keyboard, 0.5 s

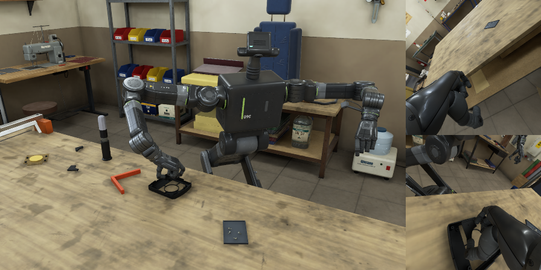R -144 702 1214, -3 99 14, 99 1 16, 25, tips 16 20 107, 16 74 108, 6 45 63, -10 43 56, -21 42 51. L 612 601 1214, 0 100 0, 49 0 87, 31, tips 16 -15 108, 16 -79 108, 6 -44 74, -10 -40 66, -21 -39 59. Base. Camera 734, -1 39 92, 100 2 0

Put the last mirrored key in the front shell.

R> r2 s3 k2 e1 x15
